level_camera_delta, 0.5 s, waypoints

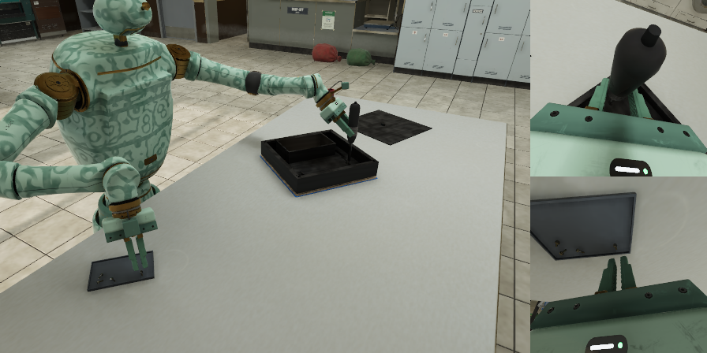R -293 604 640, 18 92 -35, 90 0 44, 9. L 301 499 1181, 67 66 -35, -46 0 -89, 35. Base. Camera 1407, 0 50 87, 100 0 0

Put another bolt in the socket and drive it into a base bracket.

R499523501495497497501 L499503500500500500491 B500500500
